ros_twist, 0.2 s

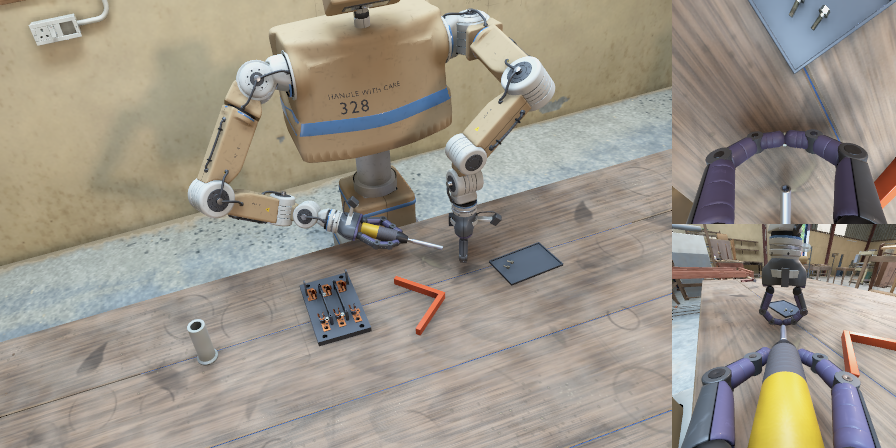R 259 -39 61, 49 83 -25, 86 -51 0, 26, tips 0 -22 146, 0 21 146. L 342 111 8, 0 0 -100, 89 -46 -1, 0, tips 0 8 130, 0 -7 130. Base. Camera 1372 -416 1025, -78 16 -61, 29 95 -12

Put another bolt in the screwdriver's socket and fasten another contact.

right_twist: {linear: {x: 0.000, y: 0.000, z: 0.000}, angular: {x: 0.00, y: 0.00, z: 0.00}}
right_gripper: {position: 0.011}
right_thumb: {thumb_x: 0.000, thumb_y: 0.000, thumb_z: 0.000}
right_index: {index_x: 0.000, index_y: 0.000, index_z: -0.005}
left_twist: {linear: {x: -0.003, y: -0.005, z: -0.034}, angular: {x: -0.01, y: -0.02, z: -0.13}}
left_gripper: {position: 0.000}
left_thumb: {thumb_x: 0.000, thumb_y: 0.000, thumb_z: 0.000}
left_index: {index_x: 0.000, index_y: 0.000, index_z: 0.000}
cmd_vel: {linear: {x: 0.000, y: 0.000}, angular: {z: 0.00}}
